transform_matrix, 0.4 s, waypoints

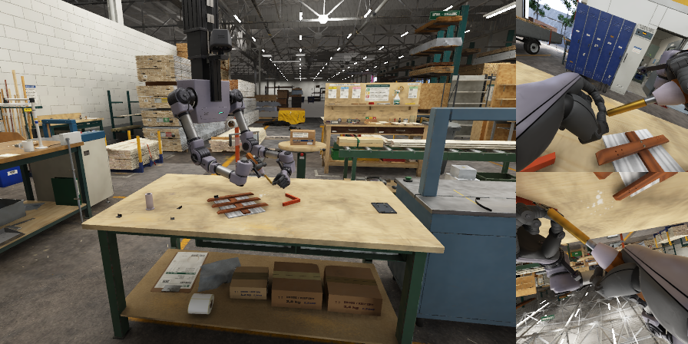R 451 45 1025, 17 92 36, -70 37 -61, 0, tips 35 63 104, 21 37 68, 5 36 68, -11 31 64, -25 29 61. L 524 23 894, -30 -81 -51, -88 44 -19, 0, tips 16 -42 108, 21 -52 109, 5 -44 67, -12 -42 59, -28 -39 54. Base. Camera 1440 -1221 1384, -61 75 -26, 77 64 0
right matrix: 0.696 -0.698 0.169 0.451 0.150 0.371 0.916 0.045 -0.702 -0.612 0.363 1.025; gripper: 0.000; thumb: 0.035 0.063 0.104; index: 0.021 0.037 0.068; middle: 0.005 0.036 0.068; ring: -0.011 0.031 0.064; little: -0.025 0.029 0.061
left matrix: -0.375 -0.878 -0.297 0.524 -0.389 0.440 -0.809 0.023 0.841 -0.188 -0.507 0.894; gripper: 0.000; thumb: 0.016 -0.042 0.108; index: 0.021 -0.052 0.109; middle: 0.005 -0.044 0.067; ring: -0.012 -0.042 0.059; little: -0.028 -0.039 0.054
base: 0.000 0.000 0.000

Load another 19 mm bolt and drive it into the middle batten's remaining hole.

right matrix: 0.694 -0.700 0.168 0.451 0.148 0.368 0.918 0.046 -0.705 -0.612 0.359 1.026; thumb: 0.034 0.065 0.102; index: 0.021 0.044 0.058; middle: 0.006 0.046 0.058; ring: -0.011 0.041 0.053; little: -0.026 0.038 0.048
left matrix: -0.186 -0.940 -0.287 0.521 -0.464 0.342 -0.817 0.026 0.866 -0.018 -0.499 0.893; thumb: 0.017 -0.044 0.107; index: 0.021 -0.048 0.106; middle: 0.005 -0.044 0.066
